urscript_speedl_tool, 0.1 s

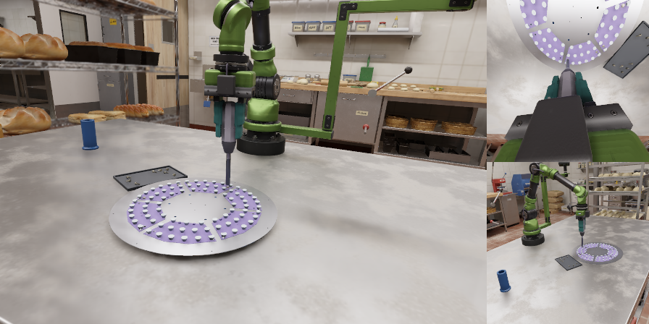R -24 124 599, 1 100 1, -98 0 17, 30. Camera 263, 2 30 95, 100 -5 0

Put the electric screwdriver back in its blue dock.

speedl(in_tool([0.005, 0.004, -0.008, 0.00, 0.00, 0.00]), a=5)
rq_move(255)
